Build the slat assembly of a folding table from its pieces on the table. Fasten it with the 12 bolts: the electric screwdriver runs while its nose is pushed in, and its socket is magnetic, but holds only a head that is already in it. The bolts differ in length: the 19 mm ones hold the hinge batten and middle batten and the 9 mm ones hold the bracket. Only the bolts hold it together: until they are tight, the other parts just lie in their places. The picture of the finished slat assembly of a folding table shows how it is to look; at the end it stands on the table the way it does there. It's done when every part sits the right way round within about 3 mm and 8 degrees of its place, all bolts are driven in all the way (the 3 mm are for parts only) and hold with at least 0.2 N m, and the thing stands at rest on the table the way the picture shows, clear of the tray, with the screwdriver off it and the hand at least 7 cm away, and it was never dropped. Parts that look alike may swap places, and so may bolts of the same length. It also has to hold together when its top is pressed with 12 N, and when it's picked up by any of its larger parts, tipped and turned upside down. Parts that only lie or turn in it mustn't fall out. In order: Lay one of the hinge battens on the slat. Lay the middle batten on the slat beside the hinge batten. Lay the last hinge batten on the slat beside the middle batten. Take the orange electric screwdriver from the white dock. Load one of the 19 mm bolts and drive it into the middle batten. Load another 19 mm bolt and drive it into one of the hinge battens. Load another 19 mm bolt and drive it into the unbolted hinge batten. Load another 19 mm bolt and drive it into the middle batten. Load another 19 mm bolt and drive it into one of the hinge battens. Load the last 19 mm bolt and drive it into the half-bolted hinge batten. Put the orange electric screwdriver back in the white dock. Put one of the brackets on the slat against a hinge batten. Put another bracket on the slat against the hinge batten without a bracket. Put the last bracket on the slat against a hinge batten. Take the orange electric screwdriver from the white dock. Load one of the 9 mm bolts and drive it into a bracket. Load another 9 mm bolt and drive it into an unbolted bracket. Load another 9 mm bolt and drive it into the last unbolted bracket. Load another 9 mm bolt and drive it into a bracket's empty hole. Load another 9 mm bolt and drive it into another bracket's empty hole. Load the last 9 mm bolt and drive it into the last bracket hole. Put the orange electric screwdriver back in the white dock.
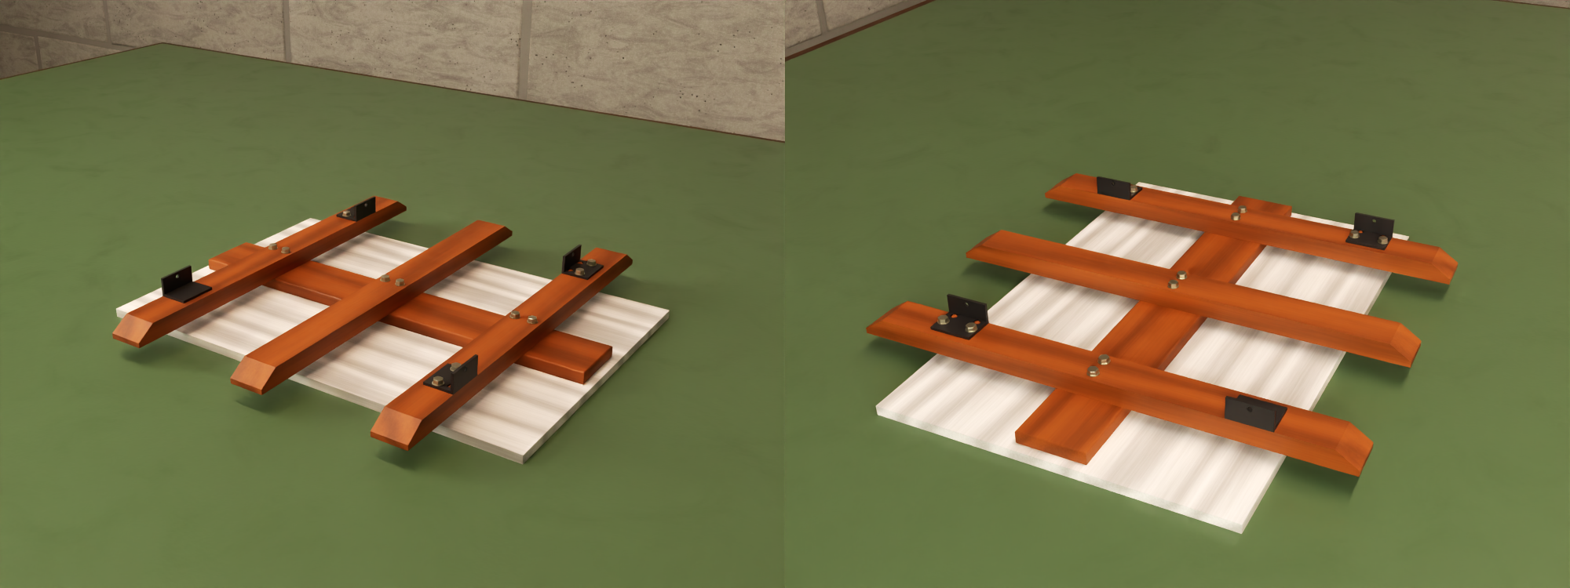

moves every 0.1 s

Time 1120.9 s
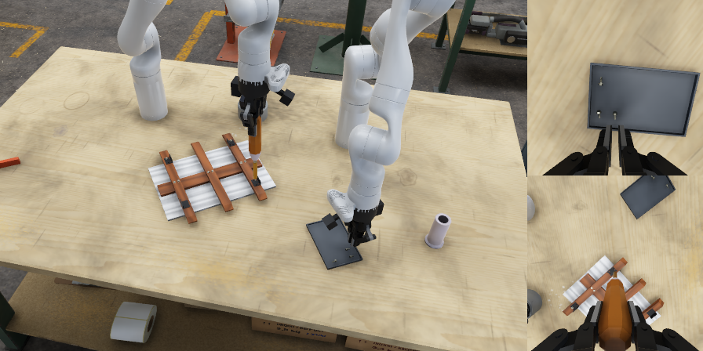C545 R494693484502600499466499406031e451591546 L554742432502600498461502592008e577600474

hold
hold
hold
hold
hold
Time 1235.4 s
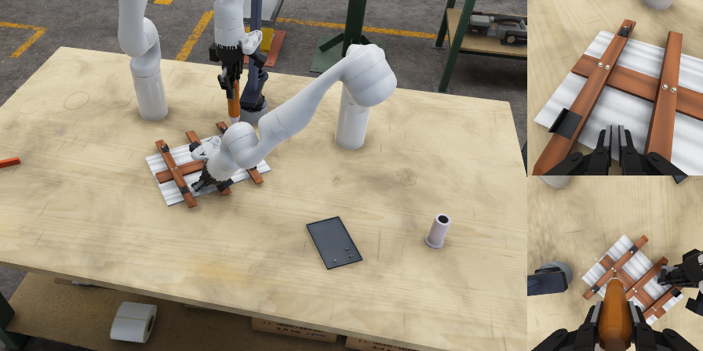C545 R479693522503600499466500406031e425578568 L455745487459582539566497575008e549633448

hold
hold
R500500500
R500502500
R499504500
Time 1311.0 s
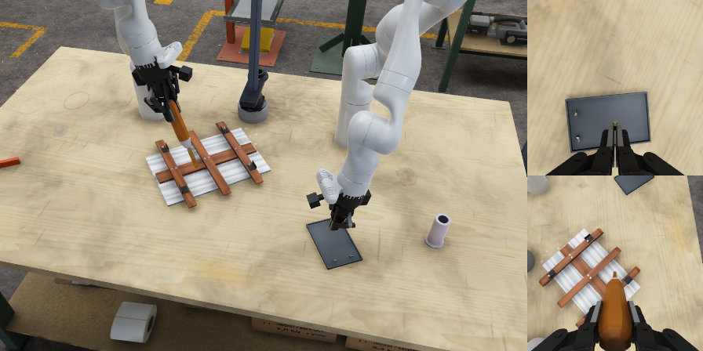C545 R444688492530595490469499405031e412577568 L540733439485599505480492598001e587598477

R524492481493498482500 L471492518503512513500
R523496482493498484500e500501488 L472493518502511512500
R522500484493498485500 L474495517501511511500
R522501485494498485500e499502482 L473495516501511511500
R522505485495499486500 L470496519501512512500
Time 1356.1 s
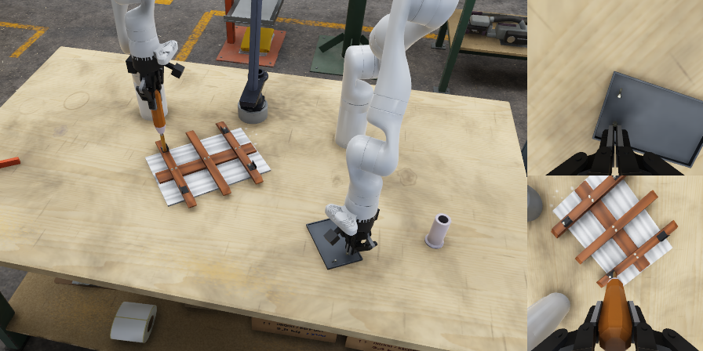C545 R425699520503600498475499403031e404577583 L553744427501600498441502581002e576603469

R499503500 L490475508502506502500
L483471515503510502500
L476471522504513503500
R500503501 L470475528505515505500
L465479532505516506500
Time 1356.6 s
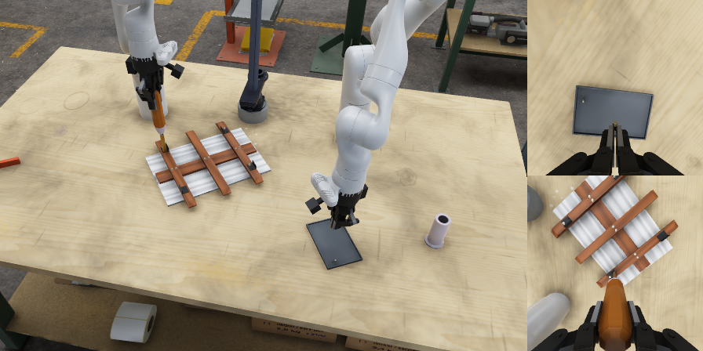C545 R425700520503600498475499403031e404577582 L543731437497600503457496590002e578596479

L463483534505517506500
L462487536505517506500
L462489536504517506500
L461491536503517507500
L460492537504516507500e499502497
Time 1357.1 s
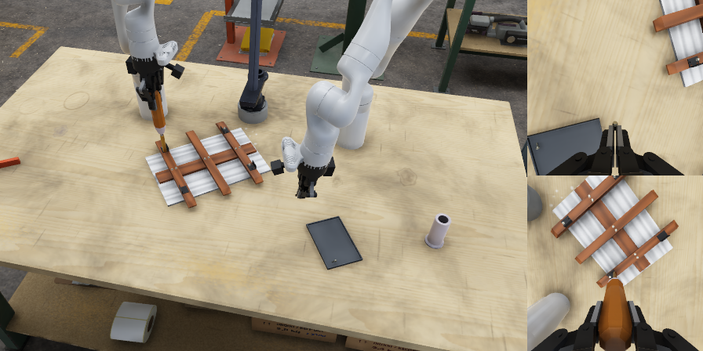C545 R425700520503600498476499403031e404577582 L520724458488598513491486599002e576593483

L460493536504516507500
R500503501 L460495536503516508500
L460496537502516508500
L461496537502516509500
L460496537502516509500
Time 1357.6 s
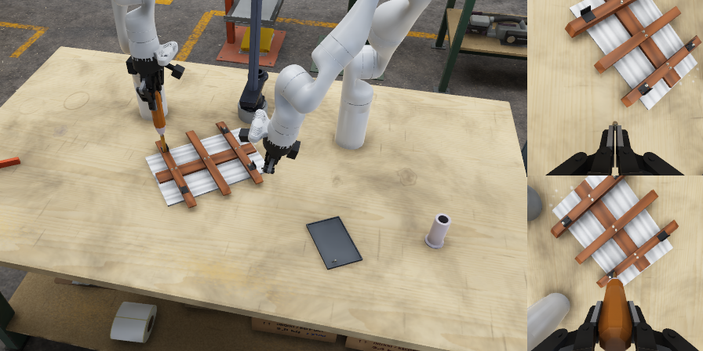C545 R425700520502600498475499403031e404577582 L499721478480595523524482596002e573595480

L460497536502516509500
L460499536502516509500
R499503501 L461500535501515510500
L461502536501515510500
L460503537501515510500
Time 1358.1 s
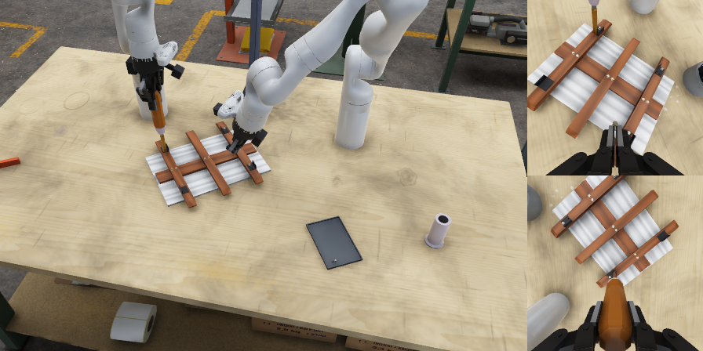C545 R425700520503600498476499403031e404577582 L477721498472590532553487584002e563601472

R500503501 L460505536501515511500
L461507536500514511500
L463511534499514511500
R499503501 L464515533499514511500
L469521528500512511500
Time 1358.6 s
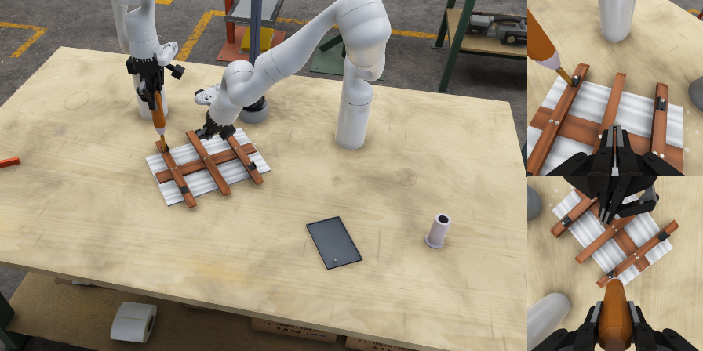C545 R425700520503600498476499403031e404577582 L459725516466585540574498568002e546612464

L475526523500511510500
R500503501 L483527515499508508500
L490525508499504505500
L496519502
L499513500
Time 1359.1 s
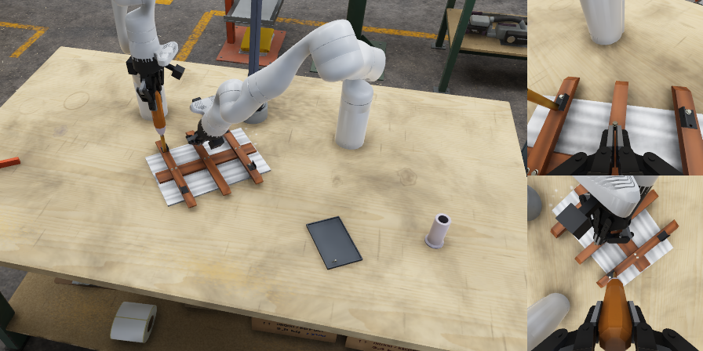C545 R425700520502600498475499403031e404577582 L451738524461581545581507558002e534625458

L500508498500500500500
L501506499
hold
L500502499
hold
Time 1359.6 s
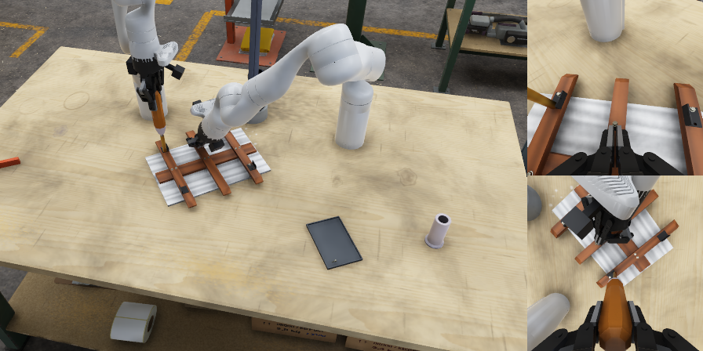C545 R425700520502600498475499403031e404577582 L451740523462581545581507558002e533626457

hold
hold
hold
hold
hold
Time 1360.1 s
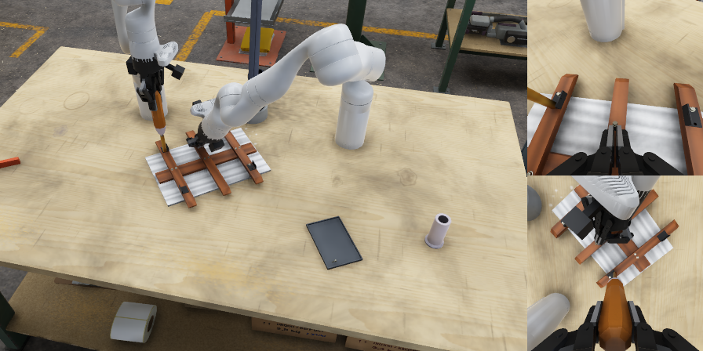C545 R425700520502600498475499403031e404577582 L451740523462581545581507558002e533627457

hold
hold
hold
hold
hold
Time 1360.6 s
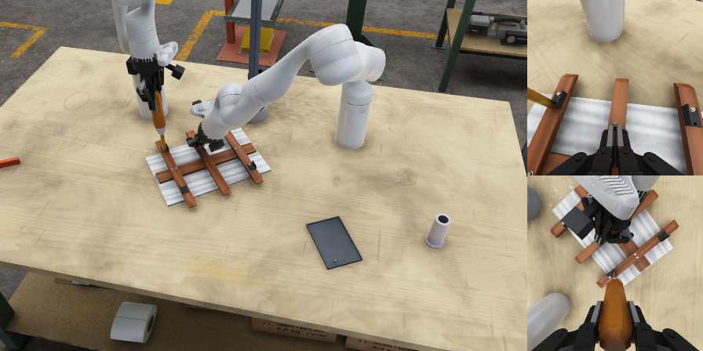C545 R425700520502600498475499403031e404577582 L451740523462581545581507558002e533627457

hold
hold
hold
hold
hold
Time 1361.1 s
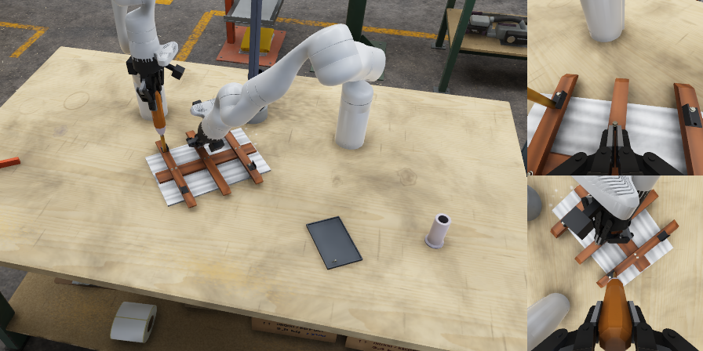C545 R425700520502600498475499403031e404577582 L451740523462581545581507558002e533627457

hold
hold
hold
R499502501
R499500500
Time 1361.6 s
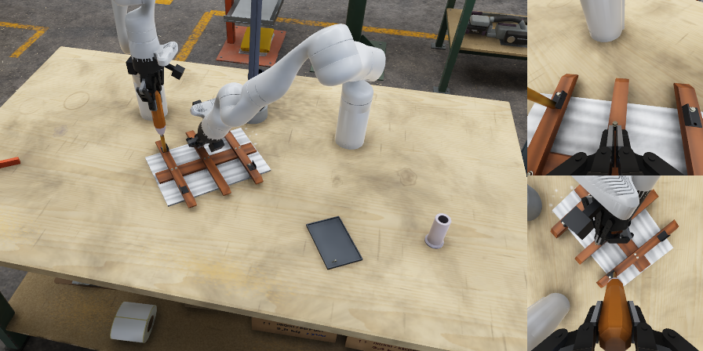C545 R425700520503600498476499403031e404577582 L451740523462581545581507558002e533627457

R500496500
R500493500
R499491502
R498489503
R497494507
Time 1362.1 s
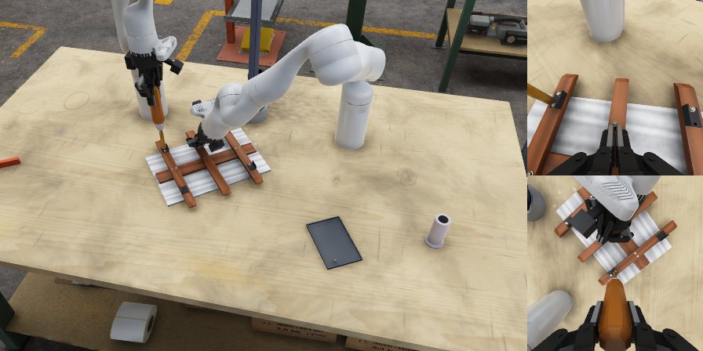C545 R425697521502600498475499403031e403577585 L451740523462581545581507558002e533627457

R496498508
R496501508
R497502506
R499503504
R500503501
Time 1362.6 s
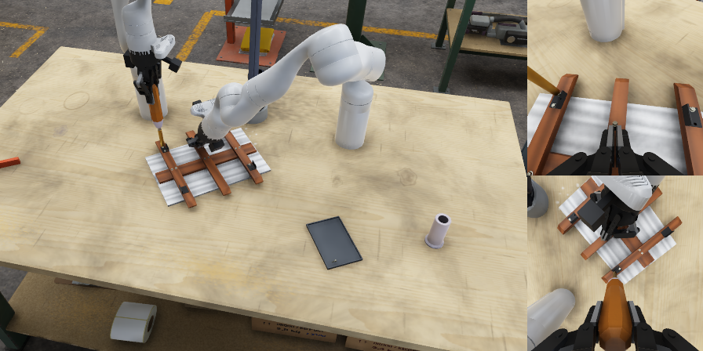C545 R423698524502600498475499403031e402577588 L451740523462581545581507558002e533627457

R500503500
R500502500
R500502500
R500502500
R500504501
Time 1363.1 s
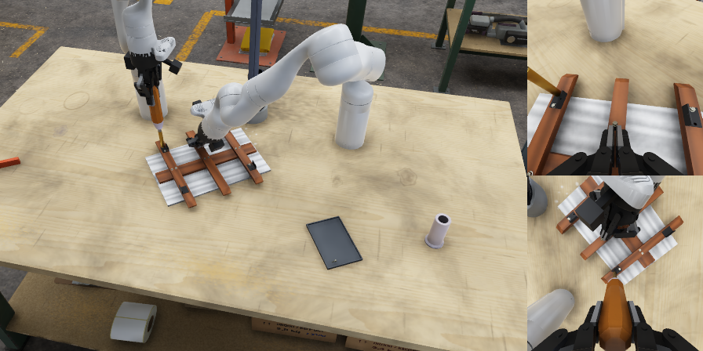C545 R423699524502600499475499403031e402577587 L451740523462581545581507558002e533627457

R500505501
R500505501
R500506501
hold
R500504501
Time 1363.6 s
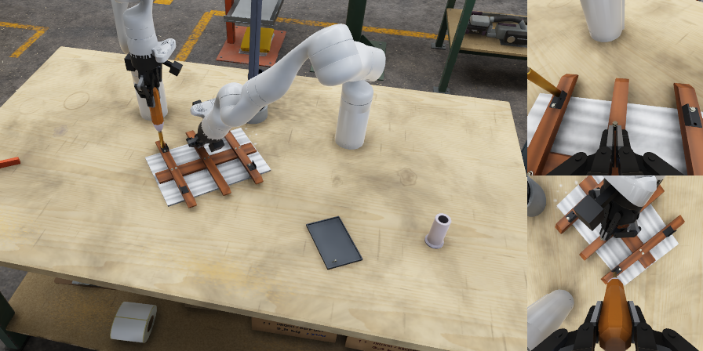C545 R423700524502600498475499403031e402577586 L451740523462581545581507558002e533627457

hold
hold
hold
hold
hold
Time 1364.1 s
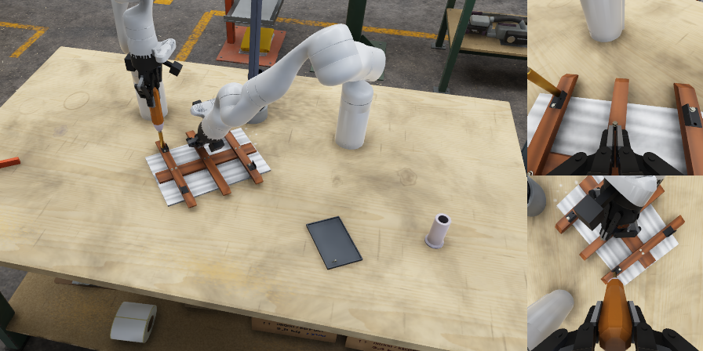C545 R423700524502600498476499403031e402577586 L451740523462581545581507558002e533627457

hold
hold
hold
hold
hold
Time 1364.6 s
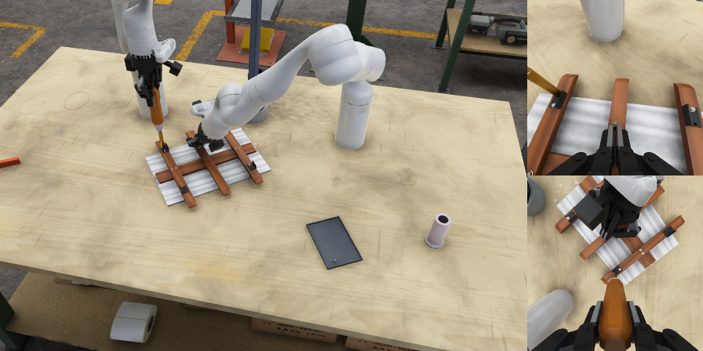C545 R423700524502600498475499403031e402577586 L451740523462581545581507558002e533627457

hold
hold
hold
hold
hold
